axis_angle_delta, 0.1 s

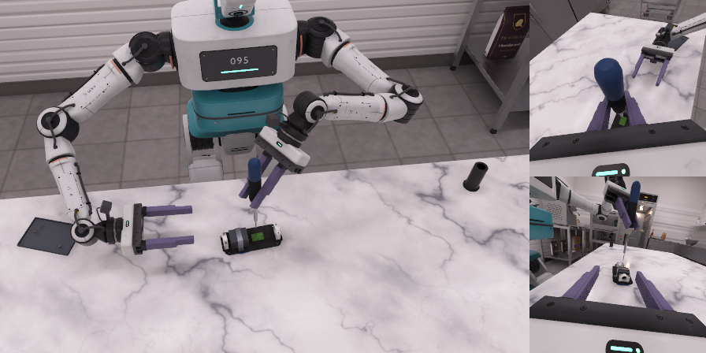R 454 -182 837, 1 100 -7, 100 -1 0, 85. L 488 -22 957, 38 -60 -71, -85 -53 0, 30. Base. Camera 1164 -101 1821, -65 11 -76, 16 99 0

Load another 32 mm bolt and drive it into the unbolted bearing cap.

right position: 0.0 0.0 0.0
left position: 0.5 4.0 -0.4; rotation: 0.00 0.05 -1.00 1.7; gripper: 0.0
base: 0.0 0.0 0.0
